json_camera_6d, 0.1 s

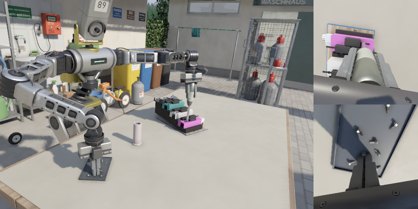R -229 252 803, -4 96 28, 87 -10 49, 2. L 185 -47 1148, 2 98 18, -86 11 -51, 34. Base. Camera 526, 7 -94 -32
{"right": {"position": [-0.229, 0.252, 0.803], "rotation": [-0.498, -0.260, 0.827, 0.866, -0.104, 0.489], "gripper": 0.002}, "left": {"position": [0.185, -0.047, 1.148], "rotation": [0.517, 0.143, -0.844, -0.856, 0.113, -0.505], "gripper": 0.034}, "base": [0.000, 0.000, 0.000]}

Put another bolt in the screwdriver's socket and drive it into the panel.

{"right": {"position": [-0.229, 0.253, 0.803], "rotation": [-0.498, -0.261, 0.827, 0.866, -0.104, 0.489], "gripper": 0.000}, "left": {"position": [0.186, -0.047, 1.148], "rotation": [0.517, 0.145, -0.844, -0.856, 0.111, -0.505], "gripper": 0.024}, "base": [0.000, 0.000, 0.000]}
